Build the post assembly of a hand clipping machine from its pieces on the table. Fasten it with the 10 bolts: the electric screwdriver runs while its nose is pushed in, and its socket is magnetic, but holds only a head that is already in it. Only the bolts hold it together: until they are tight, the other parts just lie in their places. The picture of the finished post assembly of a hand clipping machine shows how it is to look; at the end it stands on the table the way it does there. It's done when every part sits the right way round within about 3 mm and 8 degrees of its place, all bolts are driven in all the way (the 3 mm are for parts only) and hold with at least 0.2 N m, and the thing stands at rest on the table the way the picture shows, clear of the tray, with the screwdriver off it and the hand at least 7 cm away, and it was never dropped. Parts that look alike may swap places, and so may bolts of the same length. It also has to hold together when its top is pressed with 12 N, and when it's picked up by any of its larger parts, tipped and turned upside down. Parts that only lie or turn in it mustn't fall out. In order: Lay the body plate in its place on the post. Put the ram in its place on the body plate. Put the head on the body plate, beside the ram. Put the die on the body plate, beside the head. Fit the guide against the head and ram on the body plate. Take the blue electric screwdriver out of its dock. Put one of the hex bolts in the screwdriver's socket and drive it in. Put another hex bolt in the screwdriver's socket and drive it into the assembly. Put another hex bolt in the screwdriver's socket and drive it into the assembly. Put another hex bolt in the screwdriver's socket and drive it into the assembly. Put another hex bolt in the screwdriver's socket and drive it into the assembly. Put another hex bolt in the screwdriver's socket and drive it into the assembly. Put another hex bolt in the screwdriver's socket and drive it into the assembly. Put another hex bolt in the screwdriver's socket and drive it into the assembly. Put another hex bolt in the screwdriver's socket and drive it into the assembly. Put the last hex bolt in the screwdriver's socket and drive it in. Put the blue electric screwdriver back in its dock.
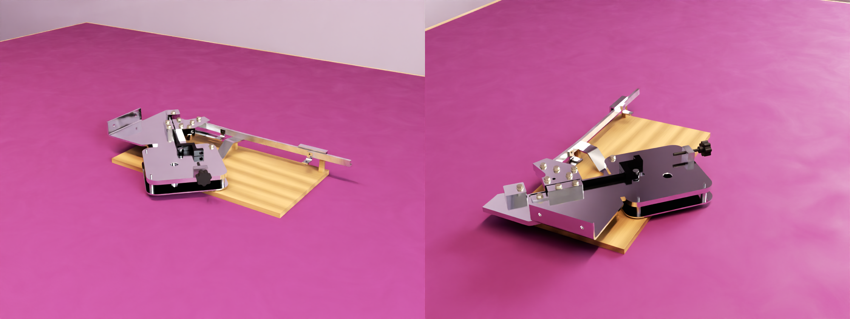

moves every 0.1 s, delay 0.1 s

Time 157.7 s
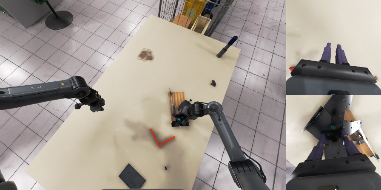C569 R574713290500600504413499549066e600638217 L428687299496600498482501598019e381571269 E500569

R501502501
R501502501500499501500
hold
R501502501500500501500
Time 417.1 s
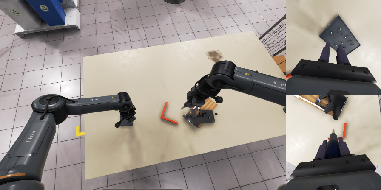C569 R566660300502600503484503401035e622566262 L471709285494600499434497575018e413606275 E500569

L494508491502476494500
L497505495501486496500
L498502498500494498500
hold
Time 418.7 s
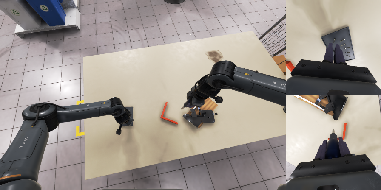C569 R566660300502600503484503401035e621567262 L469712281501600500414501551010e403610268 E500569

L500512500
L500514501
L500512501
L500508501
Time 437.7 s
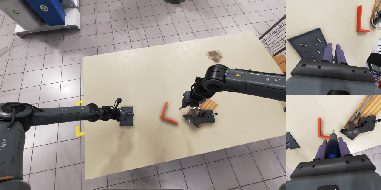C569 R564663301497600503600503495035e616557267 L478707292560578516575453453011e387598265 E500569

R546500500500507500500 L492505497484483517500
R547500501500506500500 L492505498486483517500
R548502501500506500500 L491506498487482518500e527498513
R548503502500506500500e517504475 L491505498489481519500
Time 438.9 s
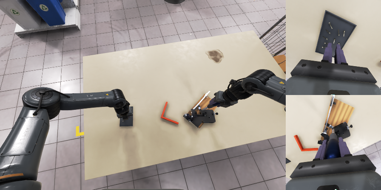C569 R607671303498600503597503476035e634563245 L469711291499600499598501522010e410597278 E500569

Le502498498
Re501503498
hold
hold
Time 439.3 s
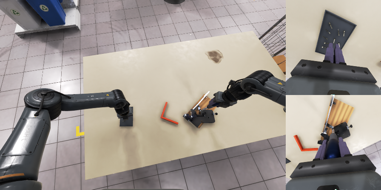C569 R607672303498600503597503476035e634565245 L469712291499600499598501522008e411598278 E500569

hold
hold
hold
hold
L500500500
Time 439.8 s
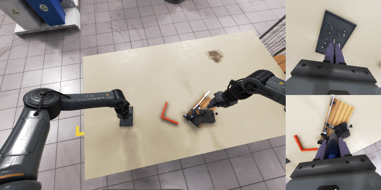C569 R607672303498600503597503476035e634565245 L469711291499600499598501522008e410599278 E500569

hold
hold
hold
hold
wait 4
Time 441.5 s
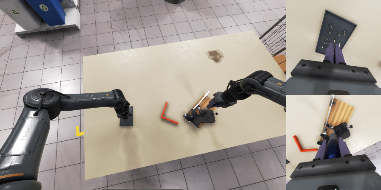C569 R607674303498600503597503476035e634566245 L469711291499600499598501522008e410599278 E500569

R500504499
hold
R500503499
hold
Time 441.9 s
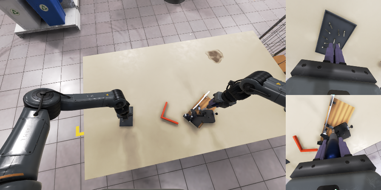C569 R607674303497600503597503476035e634566245 L469711291499600499598501522008e410599278 E500569

hold
hold
hold
hold
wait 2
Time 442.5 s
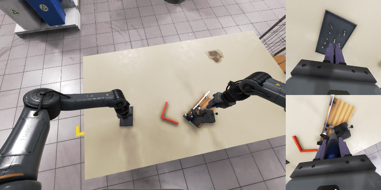C569 R607675303498600503597503476035e634566245 L469711291499600499598501522008e410599278 E500569

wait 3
R500500500
R500501500
R500502500
hold
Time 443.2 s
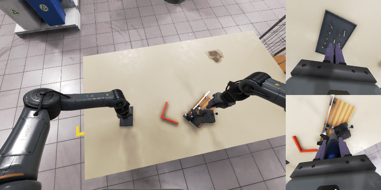C569 R607676303498600503597503476035e634567245 L469711291499600499598501522008e410599278 E500569

R500500500
hold
hold
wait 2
R501501500e502508496
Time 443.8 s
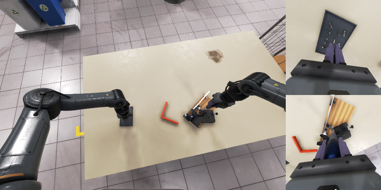C569 R607676303498600503597503476035e633567246 L469711291499600499598501522008e410599278 E500569

R501502500
R500502499
R500502499 L500504500
L501512499
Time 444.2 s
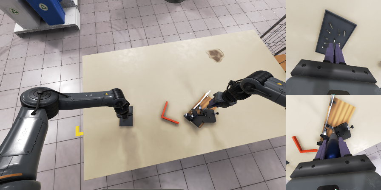C569 R607674303498600503597503476035e634566245 L469709291499600499598501522008e409597278 E500569

L501514499
R500503499 L501513500
L500510500500501500500
L500507500
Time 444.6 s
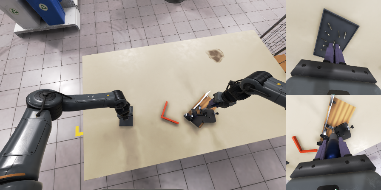C569 R607674303498600503597503476035e634567245 L469714291499600499598501522008e411600277 E500569

hold
hold
L500501499500500500497
R500503499
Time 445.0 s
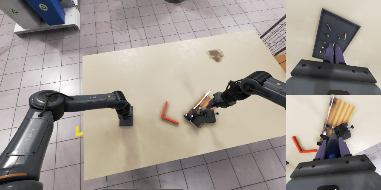C569 R607674303498600503597503476035e634567245 L470716291499600499598501521008e412601277 E500569

hold
hold
hold
hold
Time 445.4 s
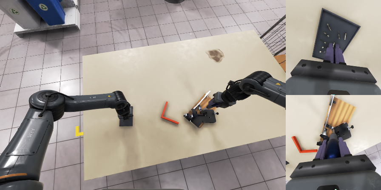C569 R607674303498600503597503476035e634567245 L470716291499600499598501521002e412601277 E500569

R500503499
hold
hold
R500503499
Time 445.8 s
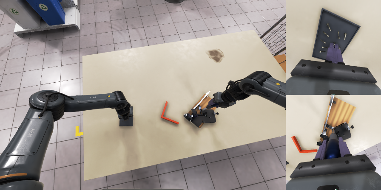C569 R607674303498600503597503476035e634567245 L470716291499600499598501521002e412601277 E500569

hold
hold
R500503499
hold
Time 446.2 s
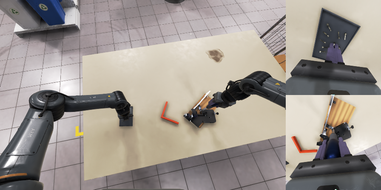C569 R607675303498600503597503476035e634567245 L470716291499600499598501521002e412601277 E500569

R500503499
L499497499
L499490499
R500503499 L500479500501502498500
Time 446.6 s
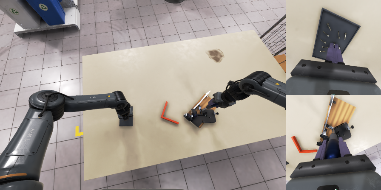C569 R607675303498600503597503476035e633567245 L470716290499600499598501521002e412601277 E500569

L502471501502506494500
R500503499 L506477502505513487500
L510489503508520481500
L511497503511523478500
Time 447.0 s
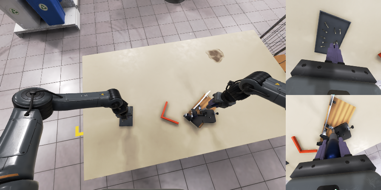C569 R607675303498600503597503476035e634567245 L471706291510599503599490510002e403595276 E500569

R500503499 L511499504514524477500
R500504499 L511499503516523477500e472502480
L511498503518522478500
L510497503521521478500
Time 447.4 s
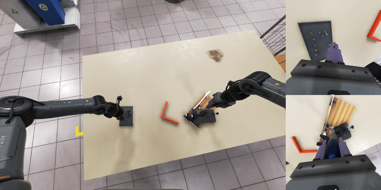C569 R607675303498600503597503476035e633567245 L476704292544589512588461472002e389595268 E500569

L509497502523520479500
L508496503525518480500
L509495504526516480500
R500504499 L508496503527514480500
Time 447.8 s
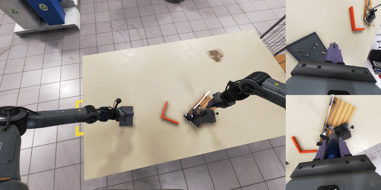C569 R607675303498600503597503476035e633567245 L480702293573565520559454434002e383600261 E500569

L508496502529512481500
L507496502530509482500
L508496503530507482500
L512499504527505485500
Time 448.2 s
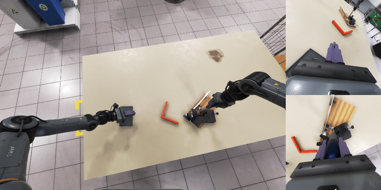C569 R607676303498600503597503476035e633567246 L483700293591532526534475410002e386611255 E500569

L517504505521503488500
L518507505512501493500
L515508503504500497500
R500503499 L508506503
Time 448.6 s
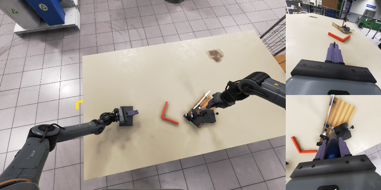C569 R607676303498600503597503476035e633567246 L490701295596507526526499404002e398626250 E500569

hold
hold
R500504499
hold
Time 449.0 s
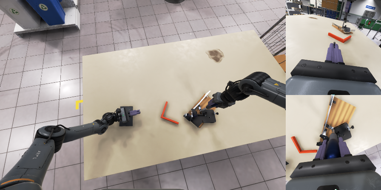C569 R607676303498600503597503476035e633567246 L492703295596506527527499404002e402628249 E500569

hold
hold
hold
hold
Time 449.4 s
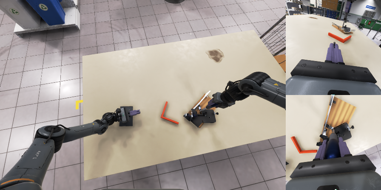C569 R607676303498600503597503476035e633567246 L492703295596506527527499404002e402628249 E500569

hold
hold
hold
hold
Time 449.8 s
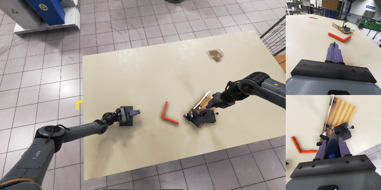C569 R607676303498600503597503476035e633567246 L492703295596506527527499404002e401628249 E500569

hold
R500504499
hold
R500503499
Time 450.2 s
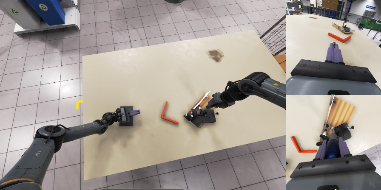C569 R607676303498600503597503476035e633567246 L492703295596506527527499404002e401628249 E500569

hold
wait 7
R500502499
R501497499
R502491498
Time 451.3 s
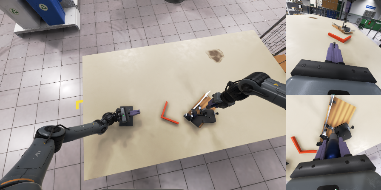C569 R607676303498600503597503476035e633567246 L492703295596506527527499404002e401628249 E500569

R502484498
R499477499
R486473499500498500500
R471474497500496500500
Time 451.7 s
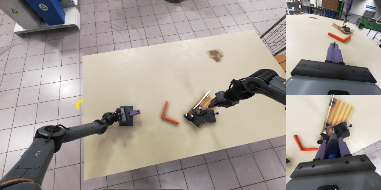C569 R606668302498600503597503476035e635565243 L492703295596506527527499404002e401628249 E500569

R458483498500495500500
R451492499499494500500
R449496499499493500500e483496527
R449495499500493500500 Le501499502
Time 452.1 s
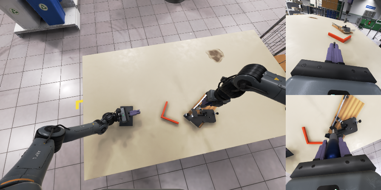C569 R587662301498600503599503485035e632563248 L492702295596506527527499404002e402628249 E500569

R450494499500494501500e480496528
R449494499500494501500 L501499501501500500500e504498499
R451497498500494500500e475502528
R451495499500493500500
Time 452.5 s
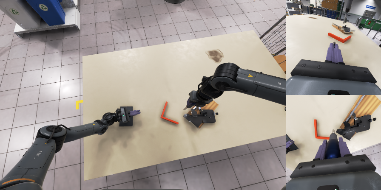C569 R565660300497600502600503494035e623562261 L492703295596506527527500404002e402628249 E500569

R451493499500493500500
R452494498500494500500e467497526 L501500500
R451494497500494501500 Le502500499
R449494496500493501500
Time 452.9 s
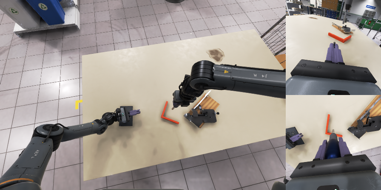C569 R543656299497600502600503504035e609558273 L492700295596506527527500404002e400626250 E500569

R449494498500493500500
R450497497500494500500
R449495496500494501500
R449495496500493500500e452494515
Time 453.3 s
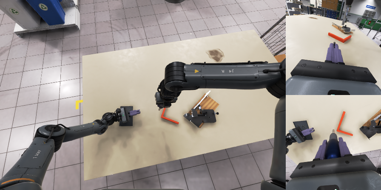C569 R518655297496600502599503515035e586560285 L492702295596506527527500404002e402627250 E500569

R449494498500493500500e449487512
R450494499501494500500
R454497498500494500500
R461500498500495501500
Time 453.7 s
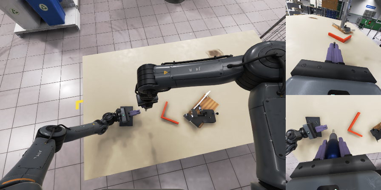C569 R498654296497600502597503524035e569558289 L492703295596506527527500404002e402628249 E500569

R478507500500497501500
R494511501
R501507501
hold
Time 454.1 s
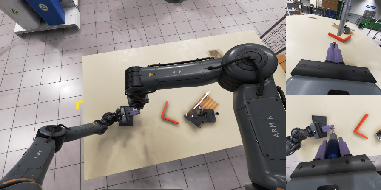C569 R490658296496600501596504528035e558561289 L492703295596506527527500404002e402628250 E500569

hold
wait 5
R500500500
hold
R500499500
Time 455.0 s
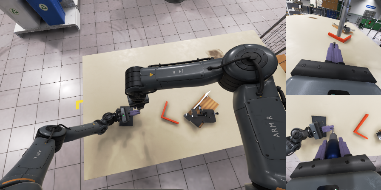C569 R490658296496600501596504528035e559561289 L492703295596506527527500404002e402628250 E500569

hold
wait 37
R500502502
R500506505
R500508504
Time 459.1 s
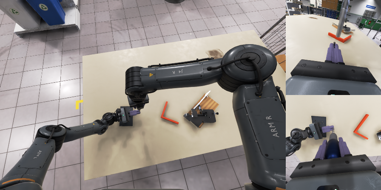C569 R490659297496600501596504528035e559561289 L492703295596506527527500404002e402628250 E500569

R500508501
R500507500
R501505501 L500499500
R501503501
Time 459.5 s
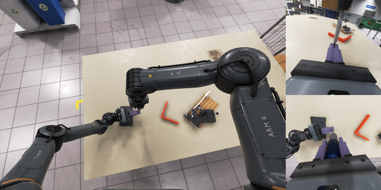C569 R490663297496600501596504528035e558564289 L492703295596506527527500404002e402628250 E500569

R501502501
R500502500
R500501499
R500501499
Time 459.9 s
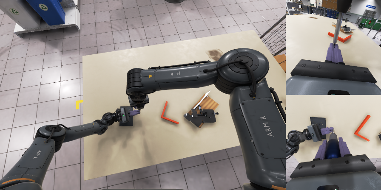C569 R490664298496600501596504528035e558564289 L492703295596506527527500404002e402628250 E500569

R501501499
hold
R502501500
R501501502500508499500
